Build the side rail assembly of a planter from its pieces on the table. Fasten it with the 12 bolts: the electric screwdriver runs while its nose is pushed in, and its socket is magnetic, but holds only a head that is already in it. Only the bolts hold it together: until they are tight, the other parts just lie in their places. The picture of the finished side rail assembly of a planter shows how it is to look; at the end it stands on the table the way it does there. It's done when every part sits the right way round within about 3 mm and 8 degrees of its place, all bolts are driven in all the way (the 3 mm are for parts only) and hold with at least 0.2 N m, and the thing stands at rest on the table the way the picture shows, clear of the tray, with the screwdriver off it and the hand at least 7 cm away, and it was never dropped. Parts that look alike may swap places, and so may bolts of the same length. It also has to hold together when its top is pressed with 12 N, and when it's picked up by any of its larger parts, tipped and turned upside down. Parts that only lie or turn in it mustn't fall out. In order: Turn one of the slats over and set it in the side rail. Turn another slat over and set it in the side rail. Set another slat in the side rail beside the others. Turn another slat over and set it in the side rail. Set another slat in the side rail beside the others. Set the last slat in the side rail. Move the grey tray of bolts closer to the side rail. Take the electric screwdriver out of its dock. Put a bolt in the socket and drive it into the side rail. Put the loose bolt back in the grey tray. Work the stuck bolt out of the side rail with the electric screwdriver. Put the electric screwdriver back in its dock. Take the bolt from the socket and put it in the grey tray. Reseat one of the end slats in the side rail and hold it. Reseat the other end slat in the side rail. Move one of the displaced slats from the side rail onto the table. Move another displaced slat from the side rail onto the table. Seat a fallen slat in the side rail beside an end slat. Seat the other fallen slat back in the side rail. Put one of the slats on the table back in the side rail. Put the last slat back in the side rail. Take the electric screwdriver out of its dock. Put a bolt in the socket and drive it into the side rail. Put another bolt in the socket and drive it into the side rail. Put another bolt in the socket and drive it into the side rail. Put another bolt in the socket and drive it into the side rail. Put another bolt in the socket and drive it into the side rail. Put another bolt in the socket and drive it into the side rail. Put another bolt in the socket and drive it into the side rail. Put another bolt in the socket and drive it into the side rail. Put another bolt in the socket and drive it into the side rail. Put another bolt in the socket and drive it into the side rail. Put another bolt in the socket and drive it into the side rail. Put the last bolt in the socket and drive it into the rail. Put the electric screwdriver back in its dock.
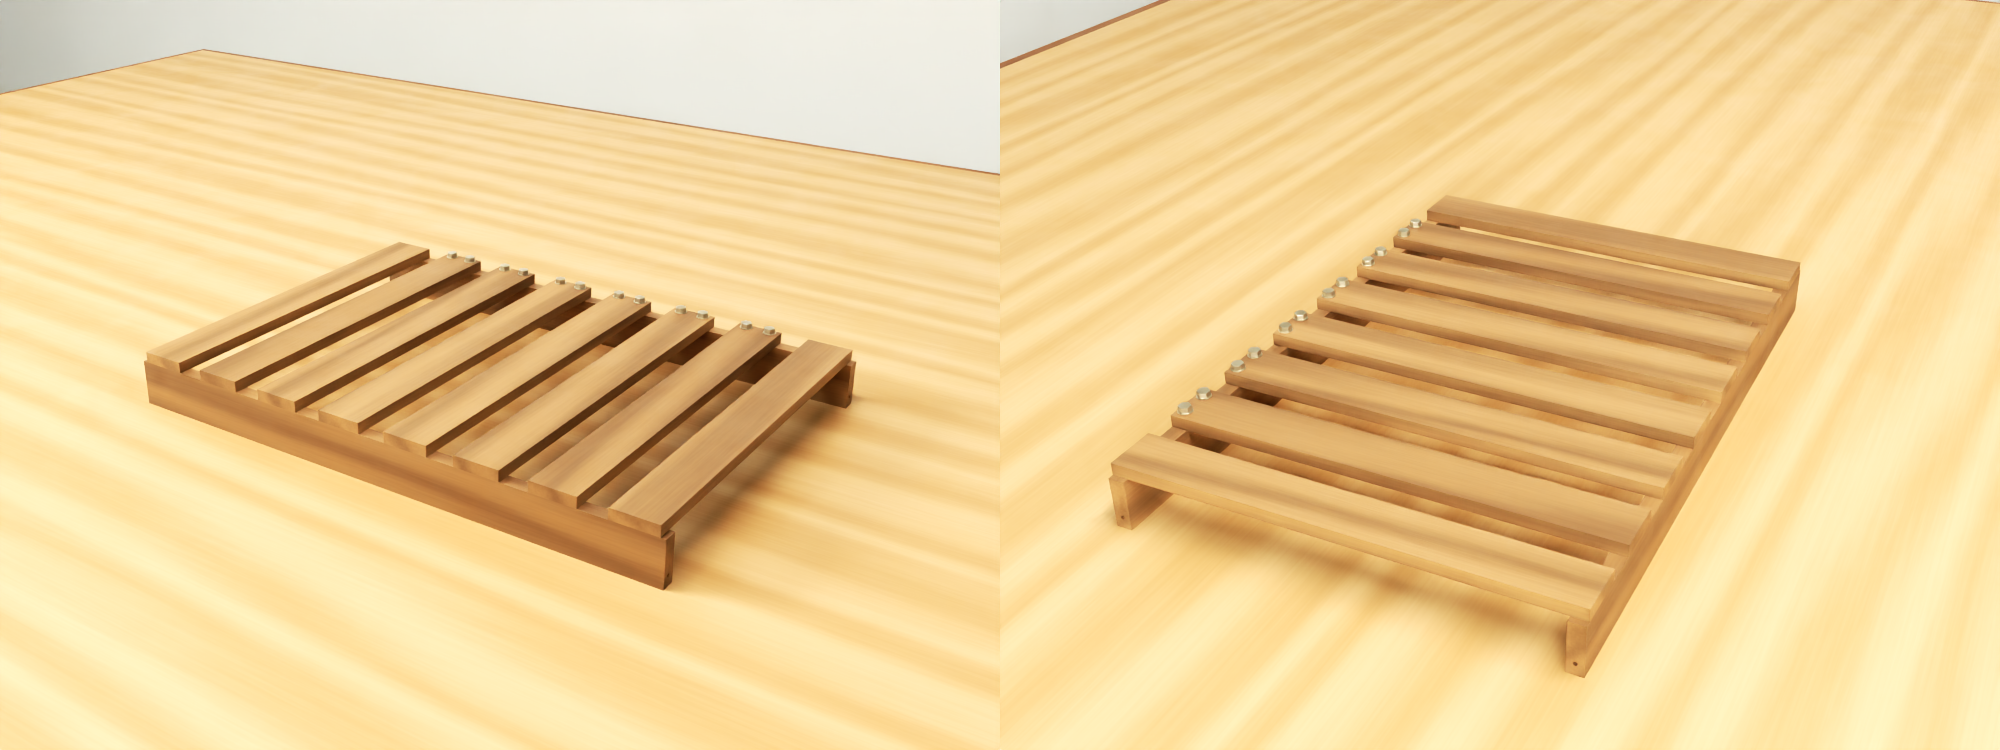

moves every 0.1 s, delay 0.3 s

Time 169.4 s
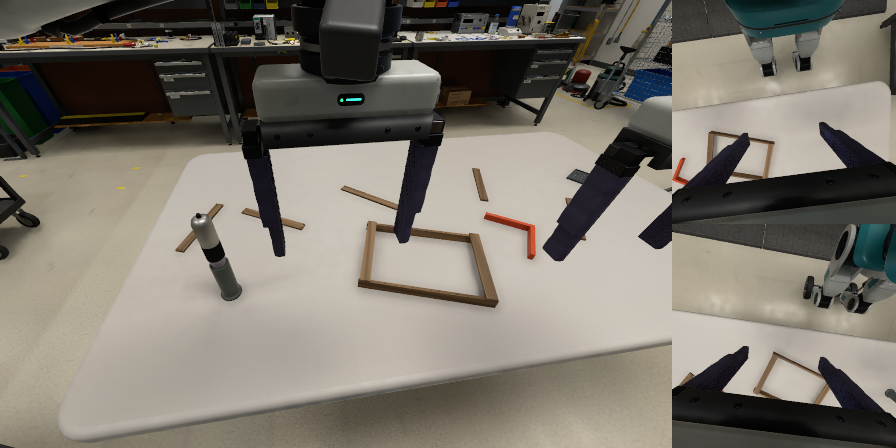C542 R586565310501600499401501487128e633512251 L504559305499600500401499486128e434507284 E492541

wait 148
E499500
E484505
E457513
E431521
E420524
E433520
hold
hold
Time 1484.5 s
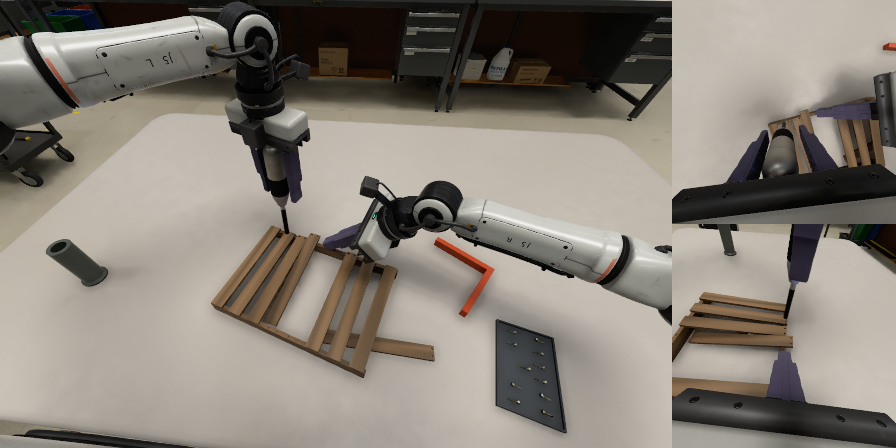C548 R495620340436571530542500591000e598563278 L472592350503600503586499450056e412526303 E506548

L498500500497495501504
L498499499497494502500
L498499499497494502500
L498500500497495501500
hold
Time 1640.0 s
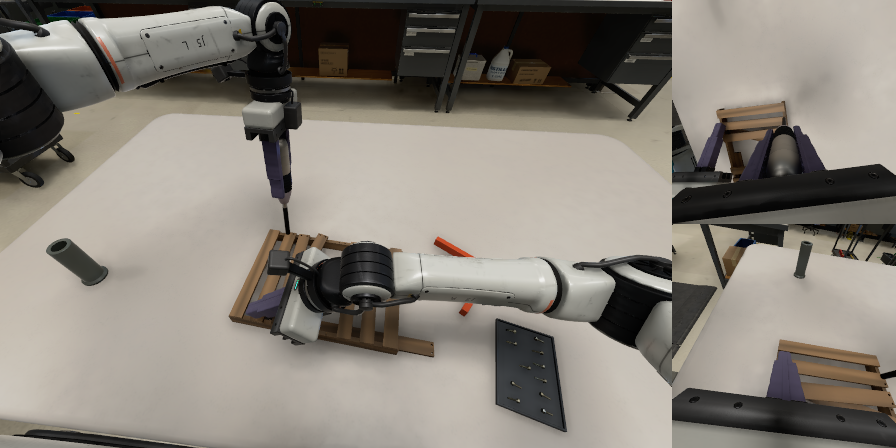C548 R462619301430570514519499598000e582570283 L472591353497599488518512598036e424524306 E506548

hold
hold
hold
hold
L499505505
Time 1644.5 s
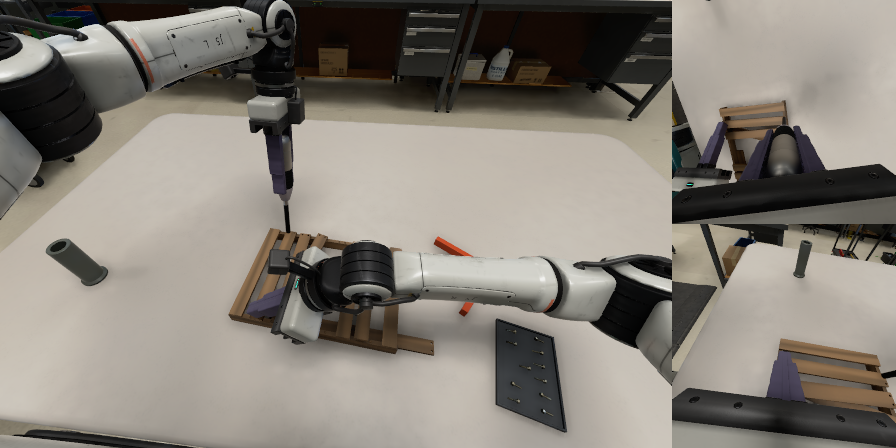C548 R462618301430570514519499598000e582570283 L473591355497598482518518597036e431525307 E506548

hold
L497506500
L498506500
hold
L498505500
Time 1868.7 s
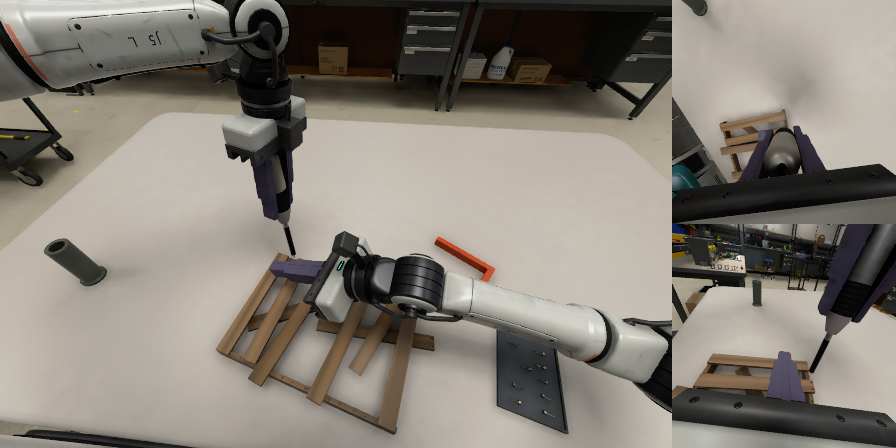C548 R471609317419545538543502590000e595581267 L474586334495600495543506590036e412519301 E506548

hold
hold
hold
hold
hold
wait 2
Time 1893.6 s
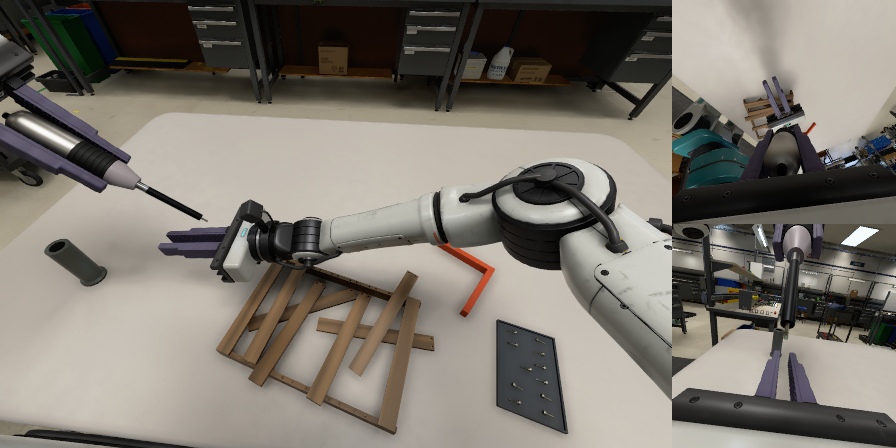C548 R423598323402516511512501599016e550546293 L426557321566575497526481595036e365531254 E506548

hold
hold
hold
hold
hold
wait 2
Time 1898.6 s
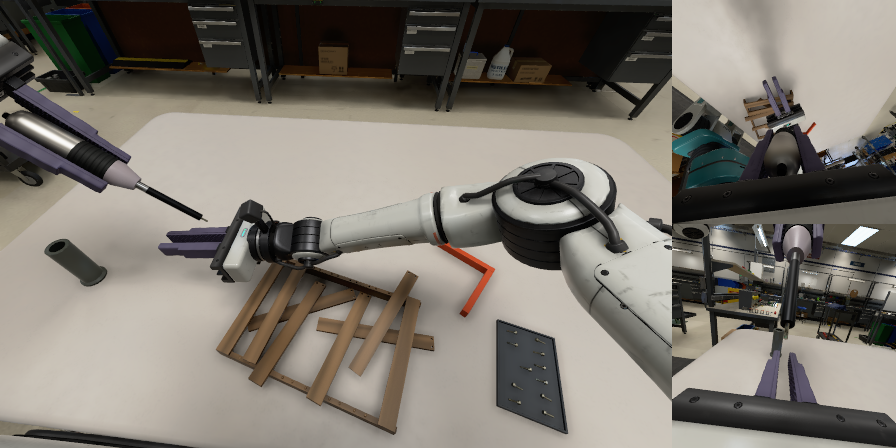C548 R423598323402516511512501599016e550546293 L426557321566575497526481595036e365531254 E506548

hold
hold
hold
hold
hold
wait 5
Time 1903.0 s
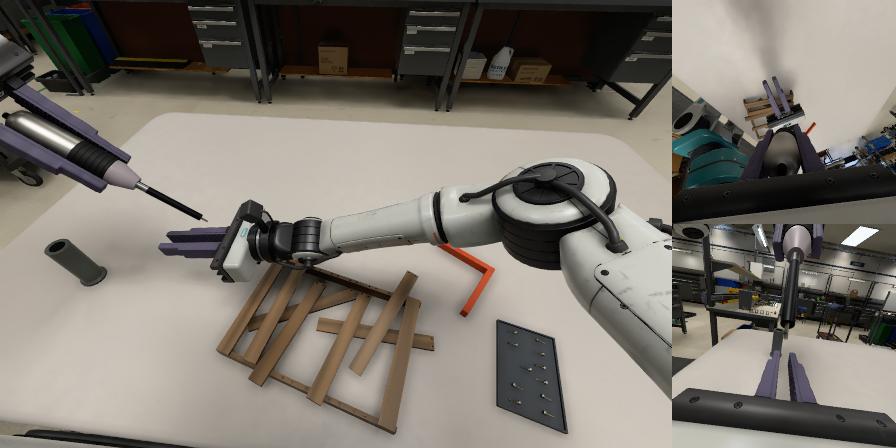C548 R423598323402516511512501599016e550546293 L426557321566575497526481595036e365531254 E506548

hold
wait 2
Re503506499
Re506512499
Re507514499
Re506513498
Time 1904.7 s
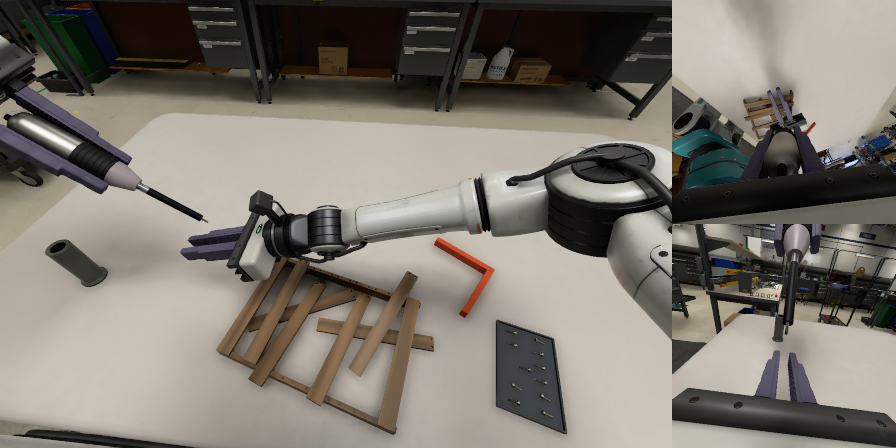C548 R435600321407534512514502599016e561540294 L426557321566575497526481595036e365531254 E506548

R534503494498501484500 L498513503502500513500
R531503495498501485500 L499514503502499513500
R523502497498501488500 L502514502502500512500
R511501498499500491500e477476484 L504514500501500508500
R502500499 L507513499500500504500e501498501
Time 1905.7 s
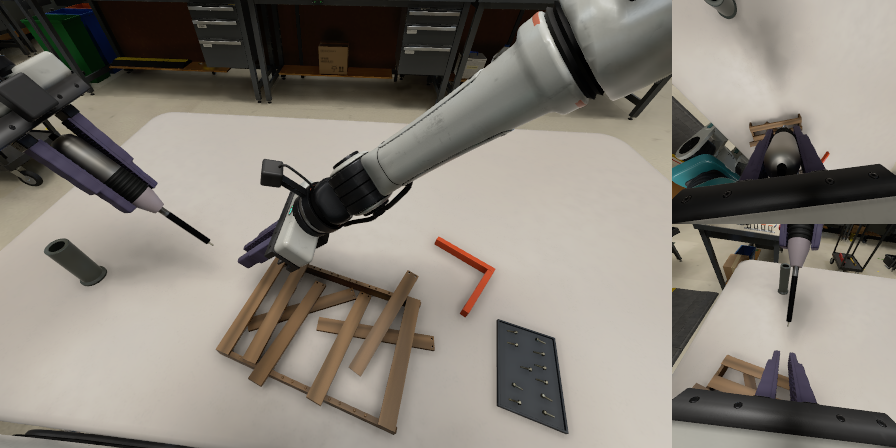C548 R459600318429570511516501599016e548497282 L429569322543590501531485594036e366529258 E506548

R496499500 L503502500
hold
hold
hold
hold
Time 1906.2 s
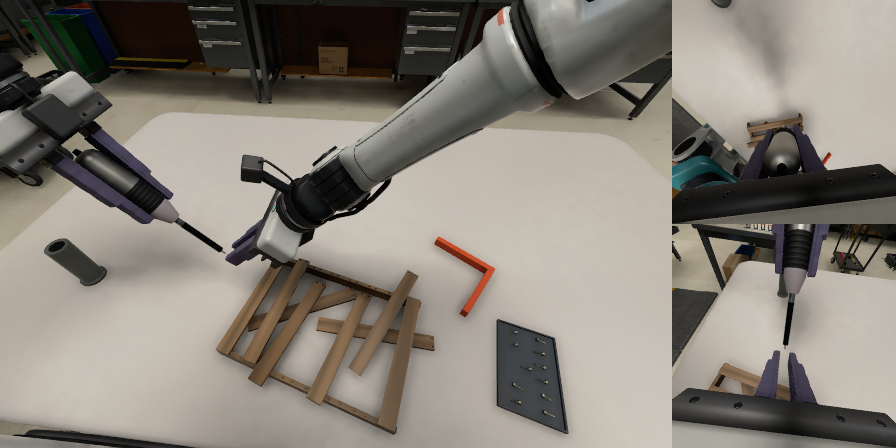C548 R455600319430570511516501599016e544497282 L432574321543590501530485594036e366529258 E506548

hold
hold
hold
hold
hold
hold
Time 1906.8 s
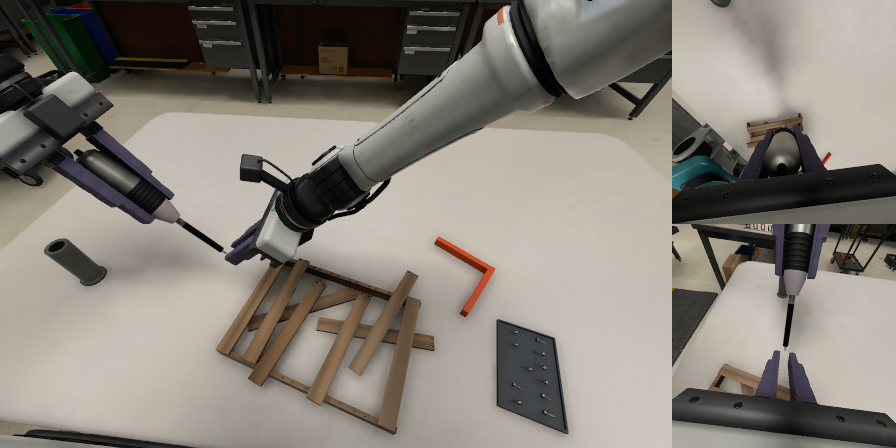C548 R454600319430570511516501599016e544497282 L432574321543590501530485594036e366529258 E506548

hold
hold
hold
hold
hold
hold
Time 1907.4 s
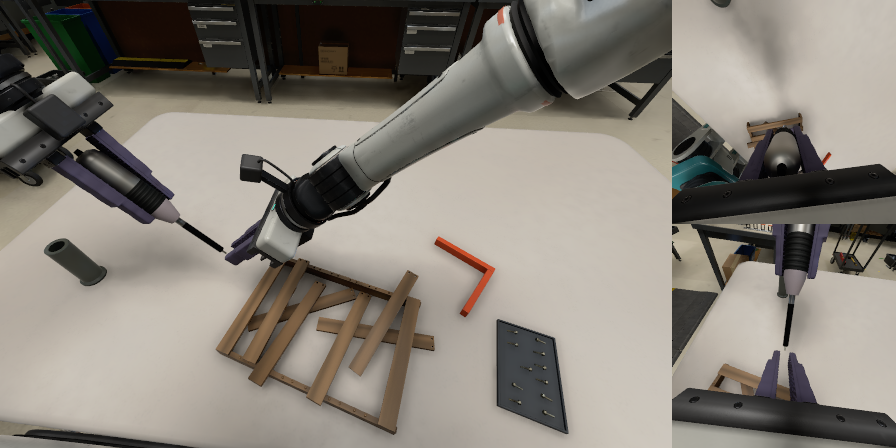C548 R454600319430570511516501599016e544497282 L432574321543590501530485594036e366529258 E506548

hold
hold
hold
hold
hold
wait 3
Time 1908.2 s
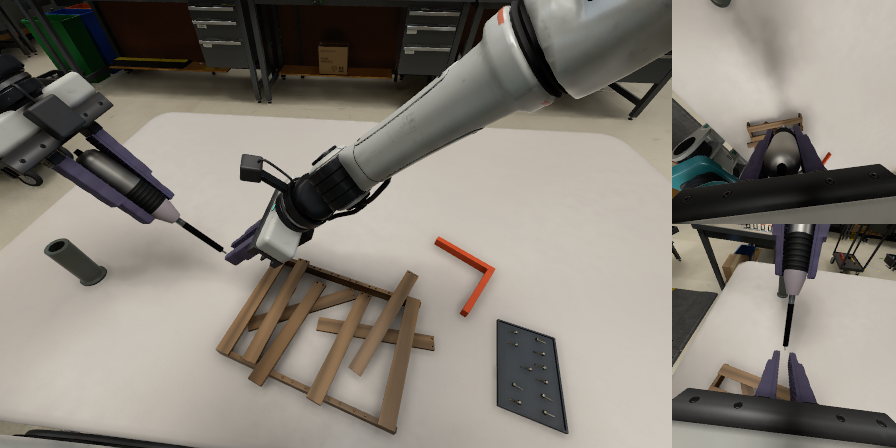C548 R454600319430570511516501599016e544497282 L432574321543590501530485594036e366529258 E506548

hold
hold
hold
hold
hold
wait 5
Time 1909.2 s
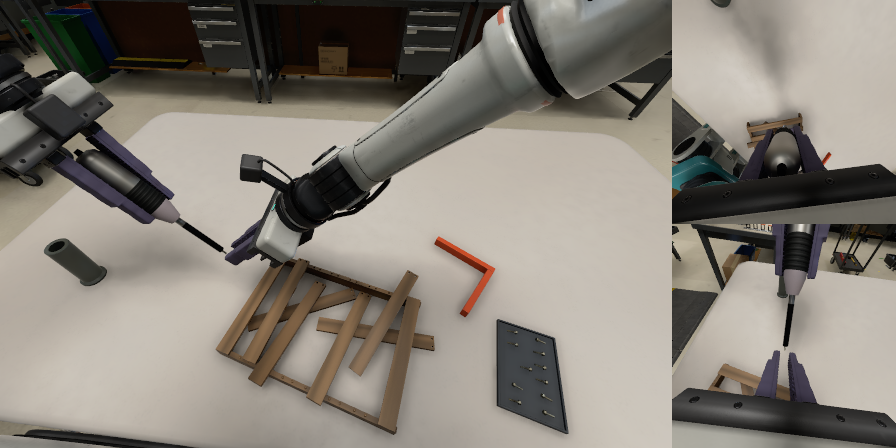C548 R454600319430570511516501599016e544497282 L432574321543590501530485594036e366529258 E506548

hold
hold
hold
hold
hold
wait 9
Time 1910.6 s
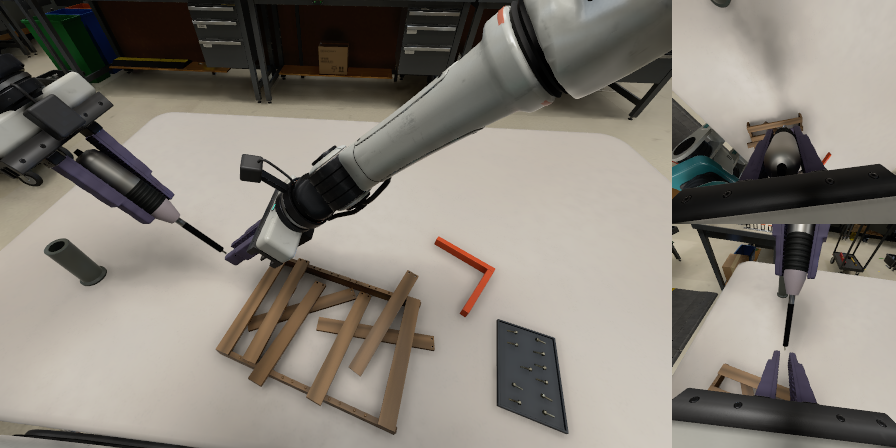C548 R454600319430570511516501599016e544497282 L432574321543590501530485594036e366529258 E506548

hold
hold
hold
hold
hold
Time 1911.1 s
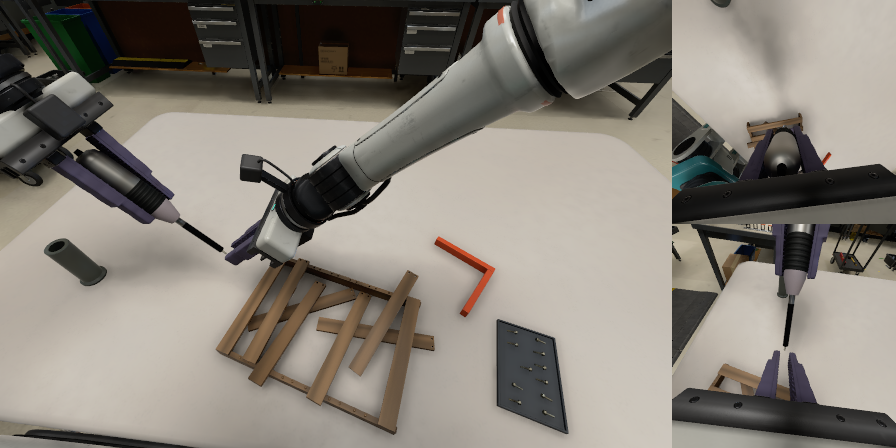C548 R454600319430570511516501599016e544497282 L432574321543590501530485594036e366529258 E506548

hold
hold
hold
hold
hold
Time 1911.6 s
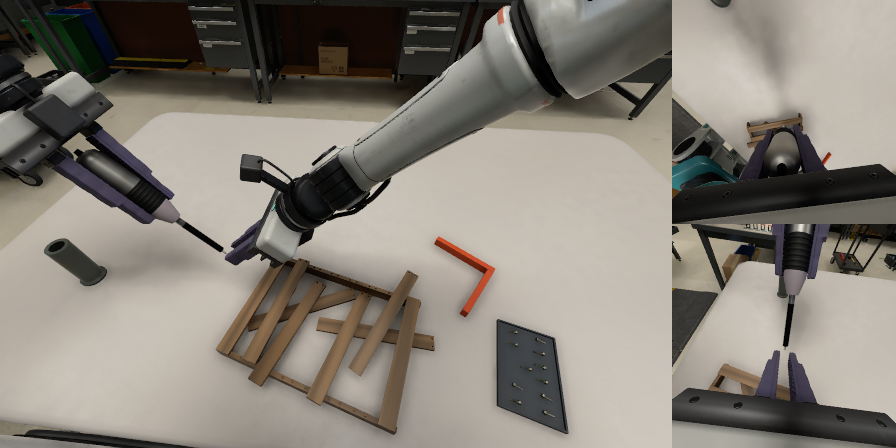C548 R454600319430570511516501599016e544497282 L432574321543590501530485594036e366529258 E506548

hold
hold
hold
hold
hold
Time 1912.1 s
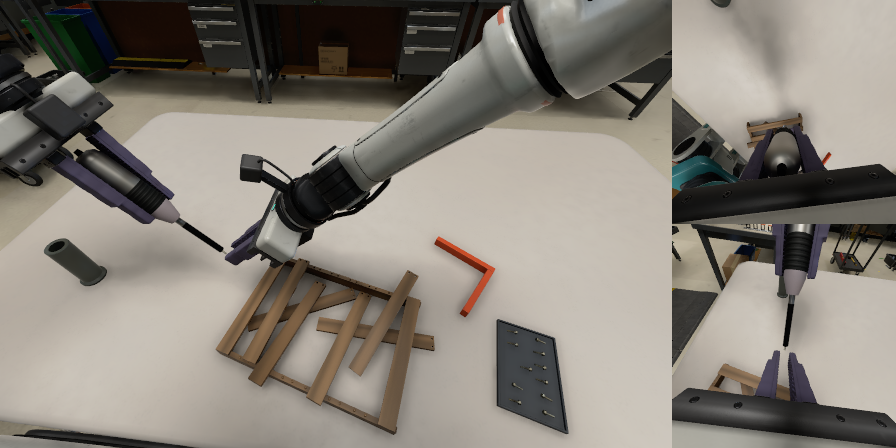C548 R454600319430570511516501599016e544497282 L432574321543590501530485594036e366529258 E506548

hold
hold
hold
hold
hold
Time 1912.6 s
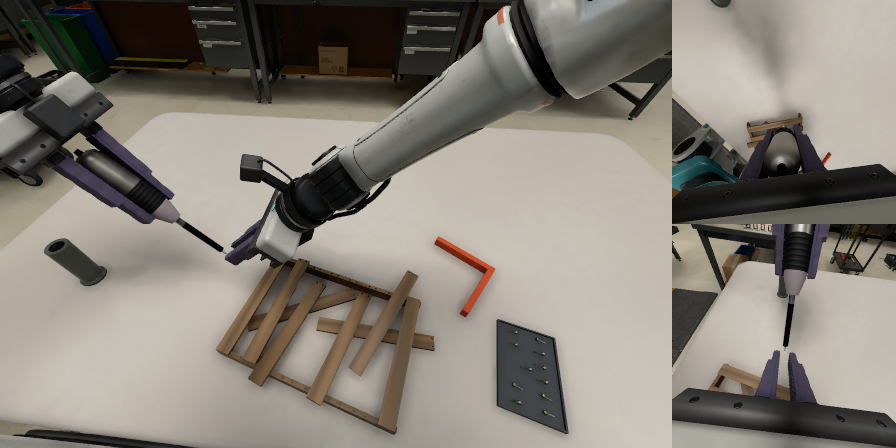C548 R454600319430570511516501599016e544497282 L432574321543590501530485594036e366529258 E506548

hold
hold
hold
R499500500
R498500500
R496501500
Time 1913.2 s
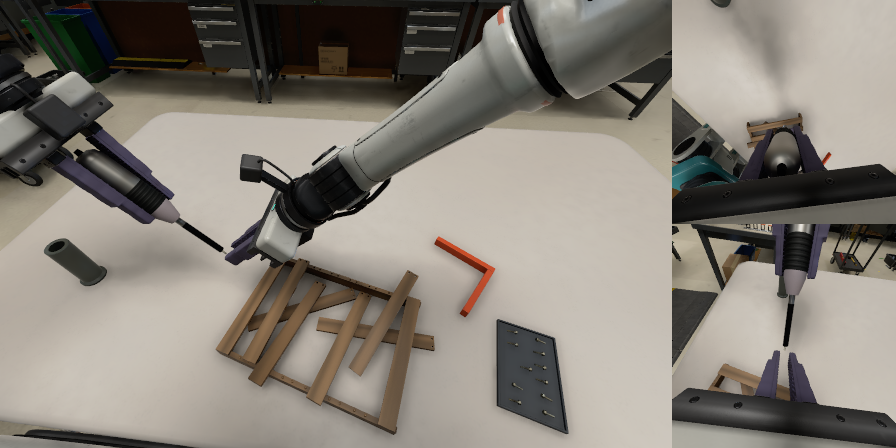C548 R454600319430570511516501599016e544497282 L432574321543590501530485594036e366529258 E506548

R494501501e497504502
R494502501
R495502500
R496502500e500504502
R497501501
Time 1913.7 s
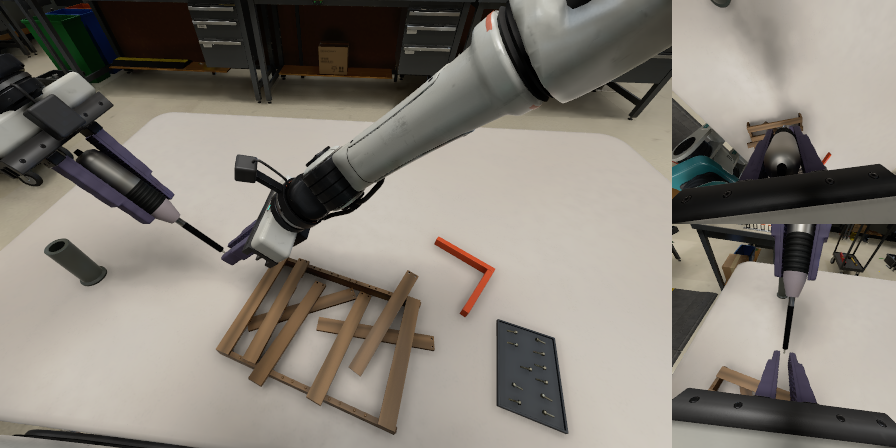C548 R452600319430570511516501599016e543498282 L432574322543590501530485594036e366529258 E506548

hold
hold
R500500500500500500484
hold
hold
hold
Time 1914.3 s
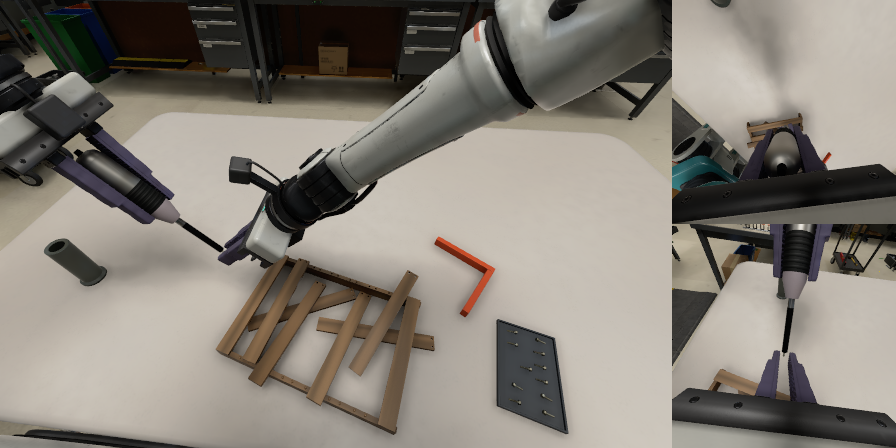C548 R451601319430570511516501599016e542499283 L432574321543590501530485594036e366529258 E506548

R501500500
L500500499
hold
hold
hold
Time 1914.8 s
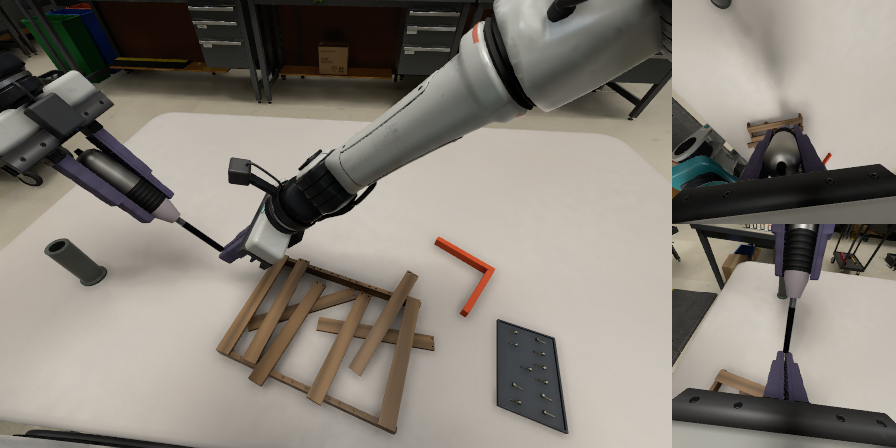C548 R451601319430570511517501599003e542499283 L432574322542591501531485594036e367529259 E506548

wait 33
R499499500
R499500500
R500501500
R501501500
R501501499
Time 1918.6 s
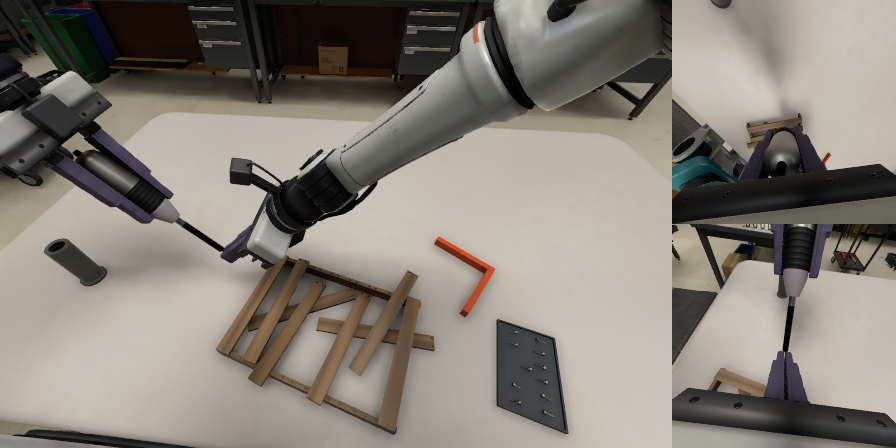C548 R451601319430571511516501599002e542499283 L432574322543590501530484594036e366529258 E506548

R501501499
hold
hold
hold
hold
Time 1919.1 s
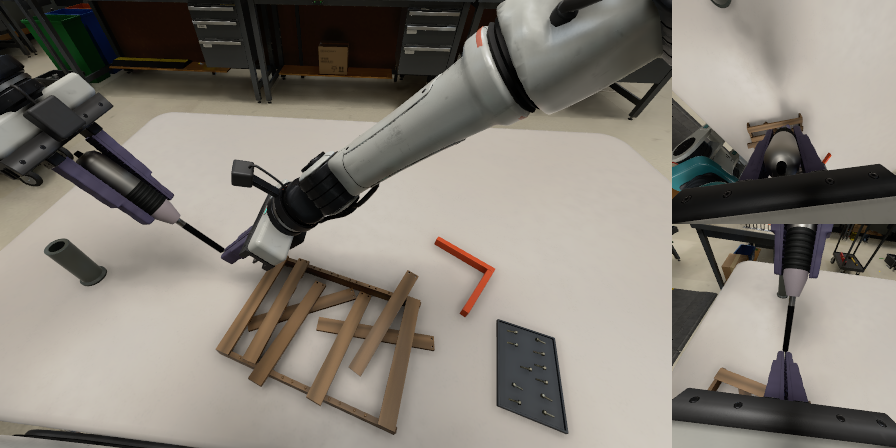C548 R451602319430570511516501599002e543500283 L432574321543590501530485594036e366529258 E506548

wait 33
R501501500
hold
R502502500
R502503500
hold
R500500501
hold
hold
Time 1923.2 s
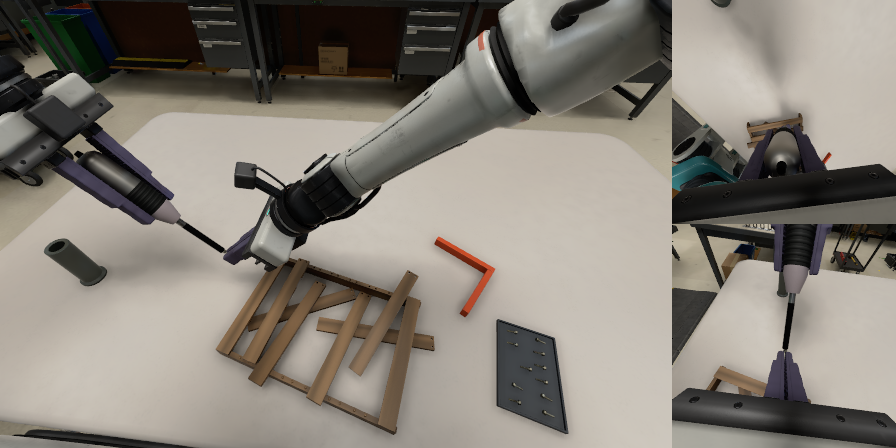C548 R452603319430570511516501599002e544500284 L432574321543590501530485594036e366530258 E506548

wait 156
R501500499
R502503499
R504505500
R508507500
R513505499
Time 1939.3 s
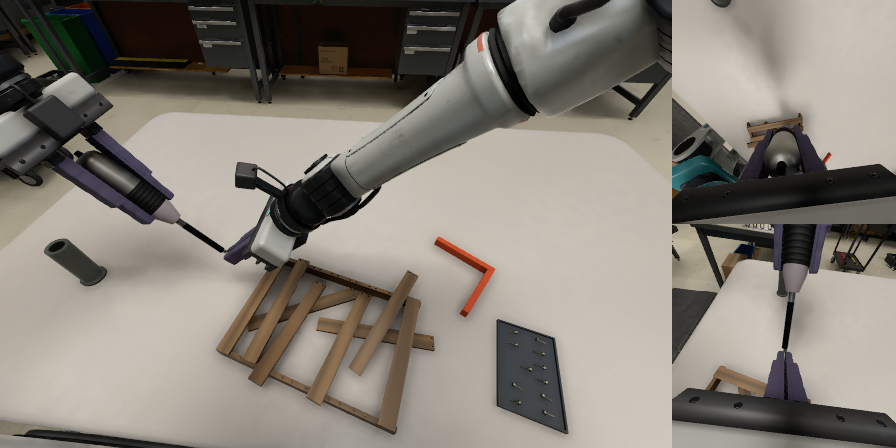C548 R452603319430570511516501599002e544501284 L432574321543590501530485594036e366529258 E506548

R518498496
R523490495 L500498500501500501500
R528482495 L501495500501502503500
R530477494 L503491499501504506500
R529477494 L504486498502506510500
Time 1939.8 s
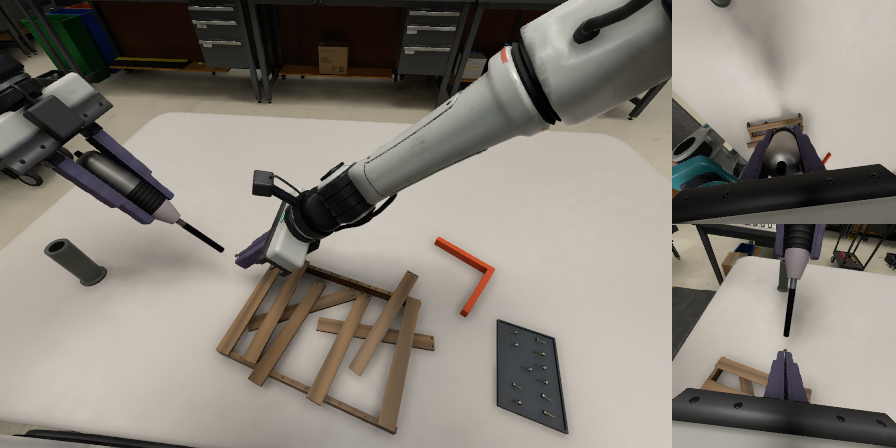C548 R457605319430570511516501599002e550502285 L432574321543590501530485594036e366529258 E506548

R524480494 L505482497503508513500
R517486496e512486489 L506477497503510516500
R511492498 L506476498503511517500
R506496499 L506476498502511516500
L505480498501509513500
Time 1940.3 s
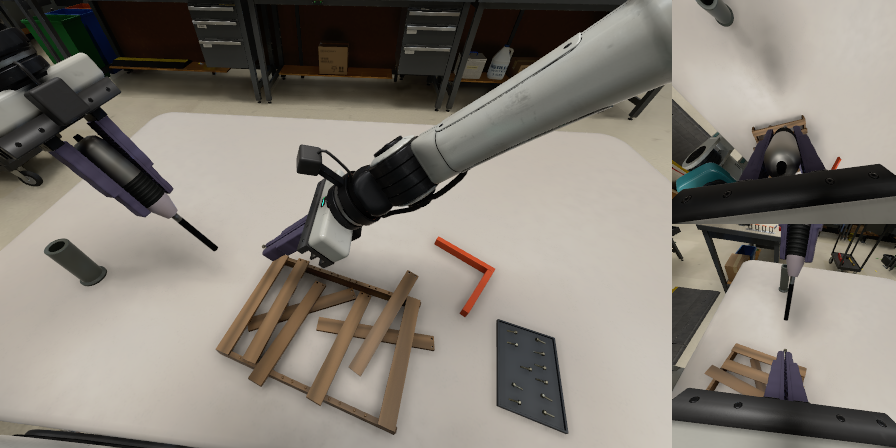C548 R473594315430570511517501599002e562490279 L434569321529596501541487590036e369526264 E506548

R499500500 L504487499500506509500
L502492499500504506500
L501495500
hold
L500499500
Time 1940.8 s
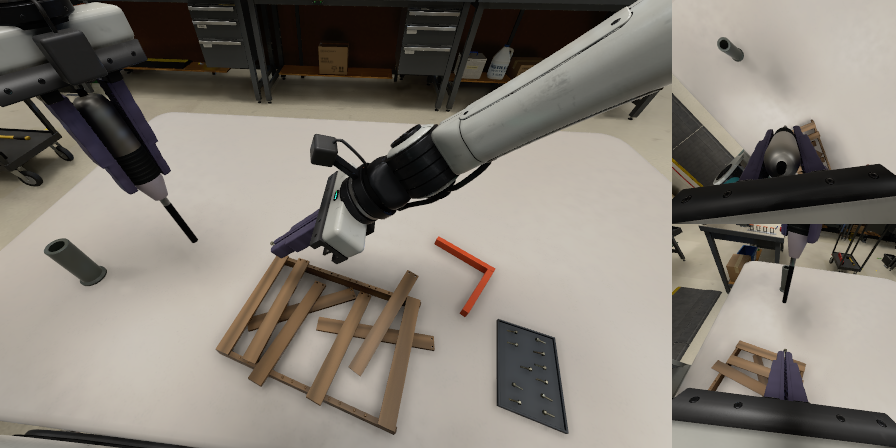C548 R476591315430570511516501599002e564488277 L436558320503600501558497581036e379516275 E506548

hold
hold
hold
hold
hold
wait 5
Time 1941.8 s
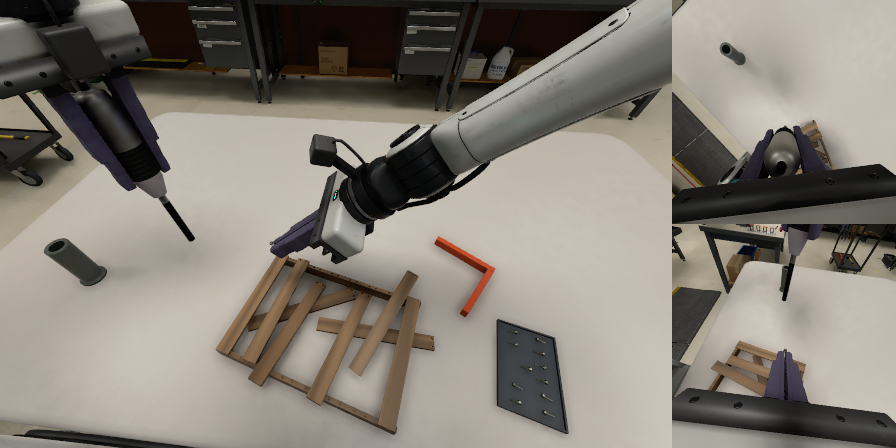C548 R475591315430570511516501599002e564488277 L436557320501600501560498580036e380515276 E506548

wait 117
R500500500501499500500
R501500501504497499500
R501500501508493498500
R501500500514486497500
R501500500519481496500
R501500501523479495500
R501501501524477495500
R501501500524476494500e501499500
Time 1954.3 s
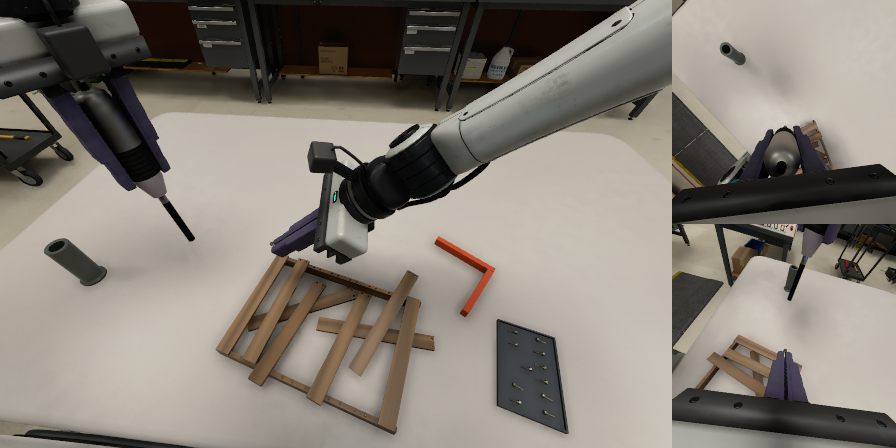C548 R476591315430571511504488599002e565488277 L436557320501600501560498580036e380515276 E506548

R501500500524476494500e498497498
R501500500524476494500e497496498
R501501500524476493500
R501501501525476493500e497497498
R501500501524476493500
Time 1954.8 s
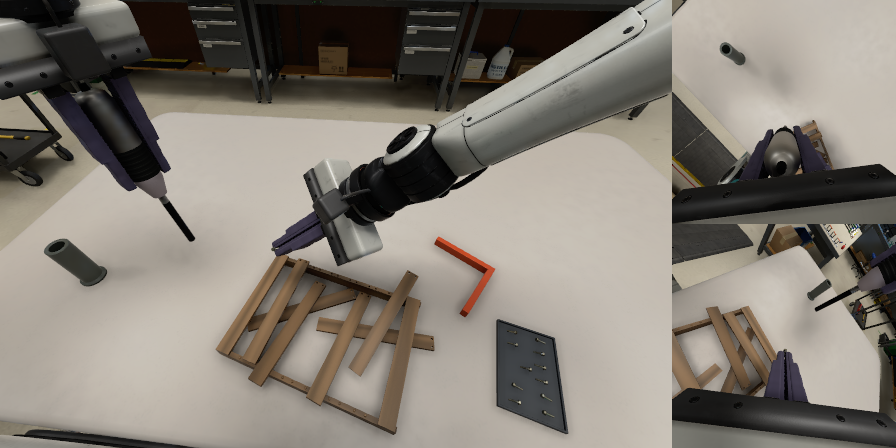C548 R476591317432572514461449577002e566489277 L436557319501600501560498580036e380515276 E506548

R501499501524476493500
R501499500524476493500e499498499
R501500500524476492500
R500500500524475491500
R500500500523475492500
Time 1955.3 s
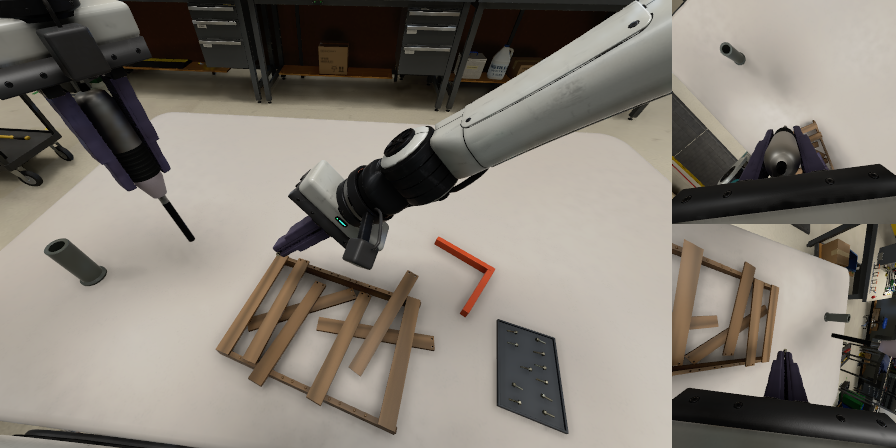C548 R476590317435574517429433522002e566488277 L436557319501600501560499580036e380515276 E506548

R501500500523475492500
R501500501523476492500e496497498
R501500501523476491500
R501501500525473490500
R501500500524474490500
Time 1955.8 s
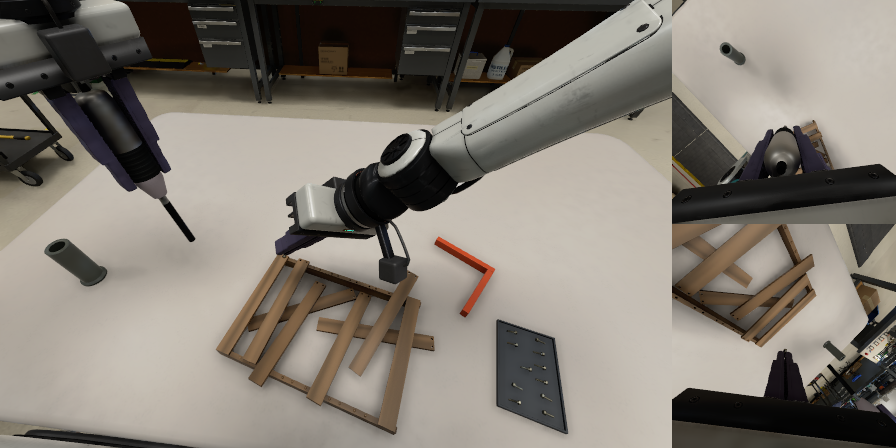C548 R476590317438575521425449458002e565487276 L437557320501600501560498580036e380515276 E506548

R500500501522475490500
R500500500522475490500
R501500501522475490500
R502500501522475490500
R501500500522475490500e500499499
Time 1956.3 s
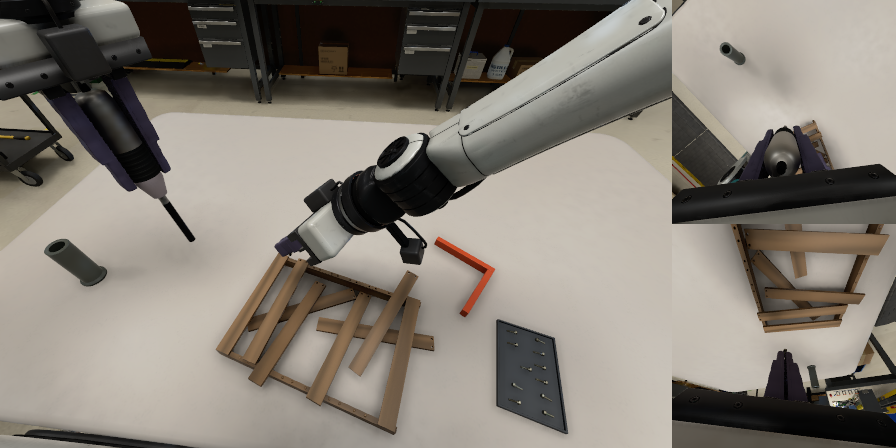C548 R475590316440576525450489414002e563485275 L436557319501600501560499580036e380515276 E506548

R501500500522476490500e501500500
R501500500522475489500e500499499
R501500500521474488500
R501500500521475488500
R501499500522475489500
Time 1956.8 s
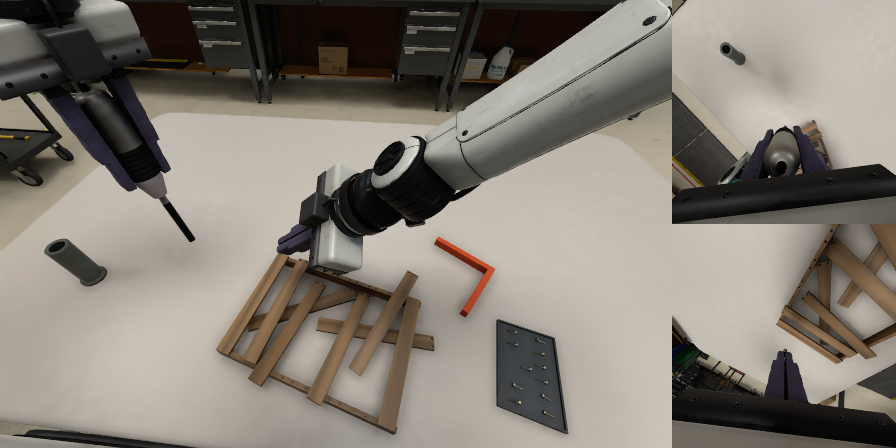C548 R476591316442576529497534406002e562485275 L436557320501600501560498580036e380515276 E506548

R501500500521475489500e499499499
R501500501520475488500
R501500500521475487500
R501500500521475487500
R501500500520475488500
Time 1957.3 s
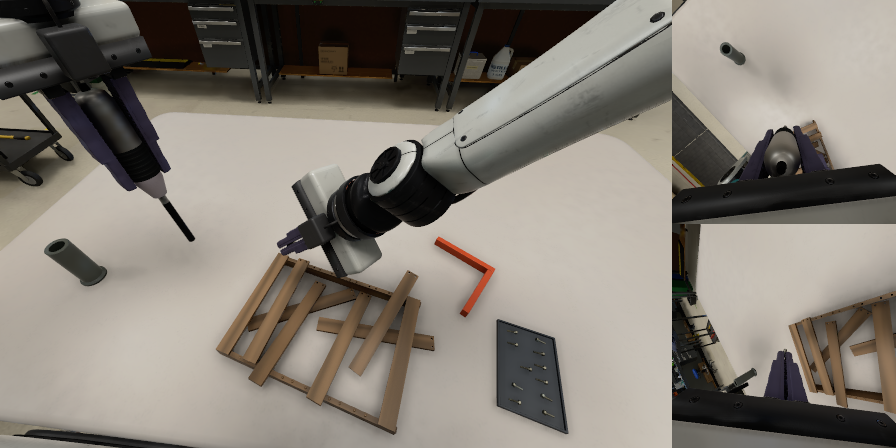C548 R477591315444576533548562438002e560483273 L437557320501600501560498580036e380515276 E506548

R501500501520475488500
R501500500515480489500
R500500499507491494500
hold
R500500500500500500500
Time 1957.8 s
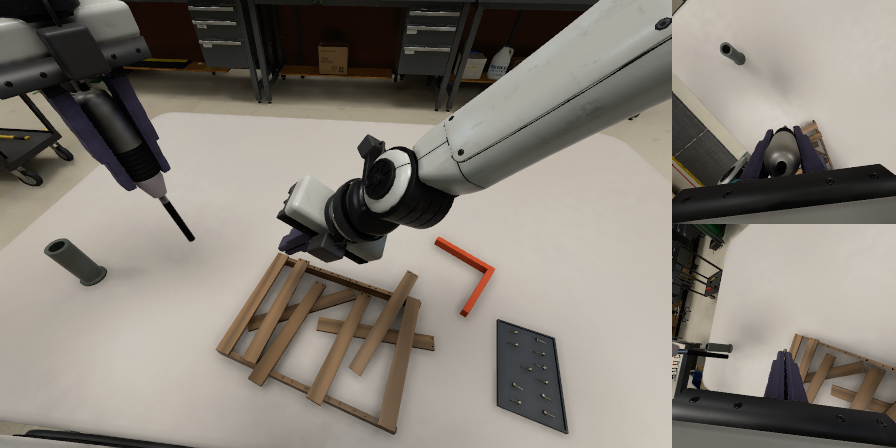C548 R478592316446576537580560495002e556481271 L437557320501600501560498580036e380515276 E506548

hold
hold
hold
hold
hold
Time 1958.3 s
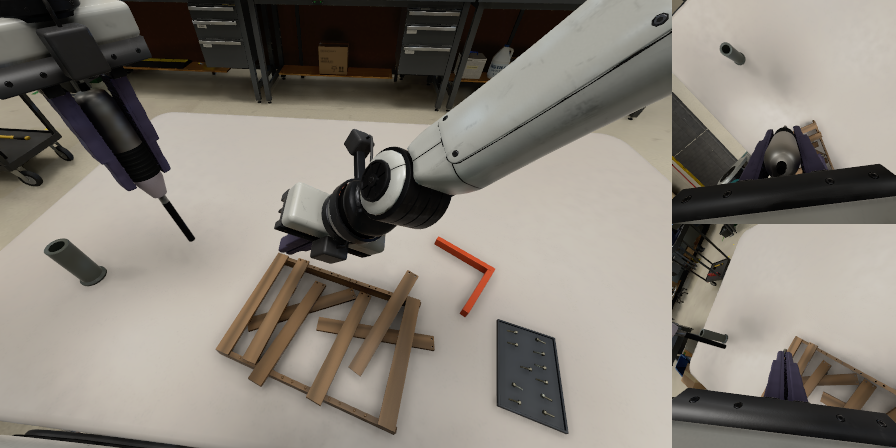C548 R478592316447576537583555505002e554480270 L436557320501600501560498580036e380515276 E506548

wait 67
R500499500499501501500
R500499500496506503500
R500500500492513506500
R500500499487519509500
R500500499484523511500
R501500500481527512500
R501499500479531514500
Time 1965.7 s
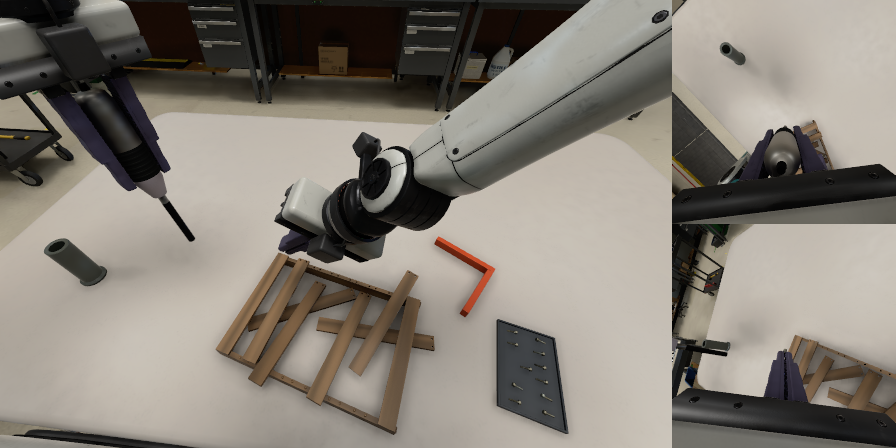C548 R478591316447576537579560489002e555480270 L436557320501600501560498580036e380515276 E506548

R500499500477533515500
R500500500477534516500
R499500500476535516500
R500500500476535516500
R500500500476534516500
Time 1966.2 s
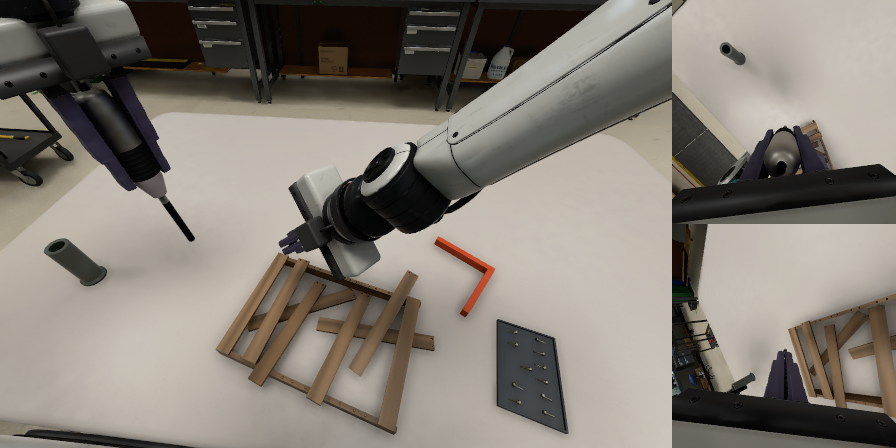C548 R477591316448577537538559429002e558482272 L436557320501600501560498580036e380515276 E506548

R500500500476534516500
R500500500476535516500
R500500500477535516500
R500500499477534516500
R500501500476534516500
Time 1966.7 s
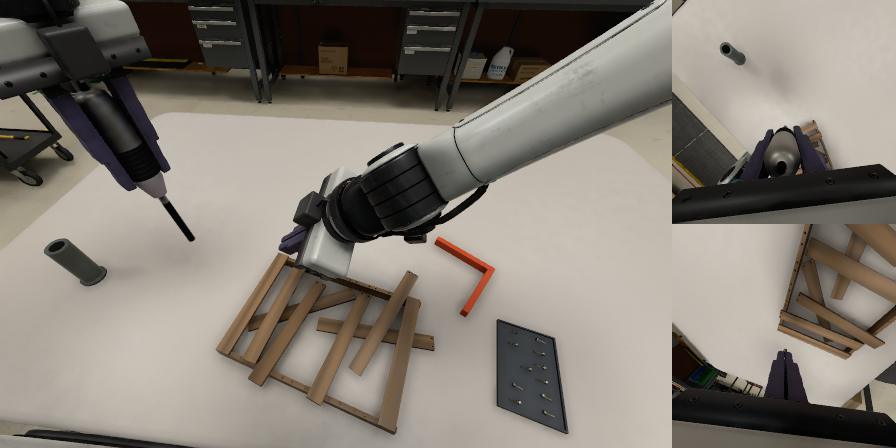C548 R477590317449578536466520408002e566487276 L436557320501600501560498580036e380515276 E506548

R500501500477532515500
R500500500480530514500
R500499500483527512500
R500500500485523511500
R500500500488517508500
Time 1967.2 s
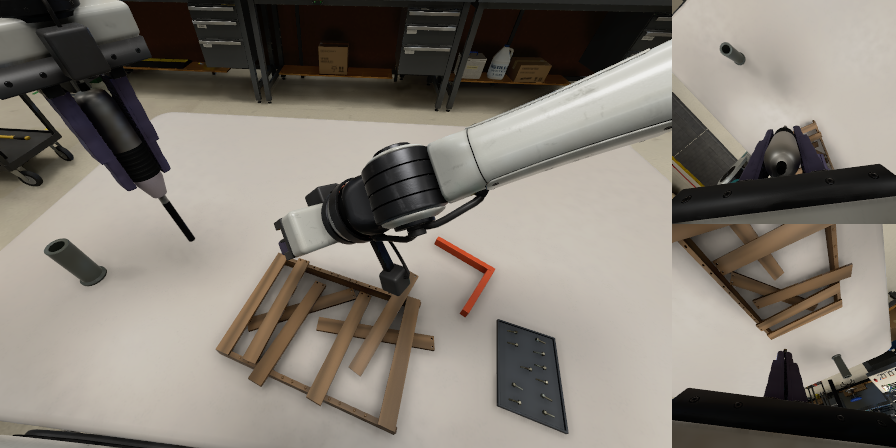C548 R477590318448578534422473444002e577500283 L436557320501600501560498580036e380515276 E506548

R501500500492511505500
R500500500496505503500
R500500500
hold
hold
